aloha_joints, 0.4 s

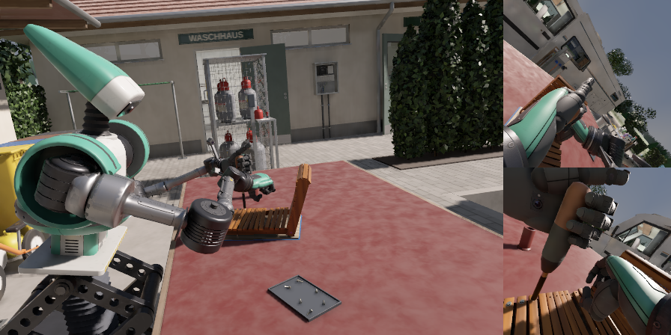R joints 75 6 -82 90 13 -48 69, 534 240 96, 27 42 -87, 75 47 46, 0, tips 18 36 106, 18 59 108, 7 44 74, -10 40 66, -21 39 60. L joints -3 41 20 116 131 -50 13, 463 230 230, -1 -100 8, -99 0 -12, 0, tips 67 -95 79, 22 -47 80, 5 -44 79, -11 -37 75, -29 -44 76. Torso joints 176. Base. Camera 361 -936 481, 11 97 -22, 99 -14 -9
[-0.048, 0.714, 0.343, 2.021, 2.294, -0.869, 0.228, 0.00, 0.067, -0.095, 0.079, 0.022, -0.047, 0.080, 0.005, -0.044, 0.079, -0.011, -0.037, 0.075, -0.029, -0.044, 0.076, 1.316, 0.107, -1.426, 1.579, 0.228, -0.830, 1.204, 0.00, 0.018, 0.036, 0.106, 0.018, 0.059, 0.108, 0.007, 0.044, 0.074, -0.010, 0.040, 0.066, -0.021, 0.039, 0.060, 0.176, 0.000, 0.000, 0.000]

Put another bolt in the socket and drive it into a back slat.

[-0.049, 0.714, 0.343, 2.018, 2.291, -0.872, 0.224, 0.00, 0.065, -0.096, 0.079, 0.022, -0.046, 0.077, 0.006, -0.044, 0.076, -0.011, -0.037, 0.071, -0.029, -0.044, 0.075, 1.316, 0.106, -1.427, 1.577, 0.229, -0.829, 1.204, 0.00, 0.018, 0.036, 0.106, 0.018, 0.058, 0.108, 0.007, 0.044, 0.074, -0.010, 0.040, 0.066, -0.021, 0.039, 0.060, 0.176, 0.000, 0.000, 0.000]
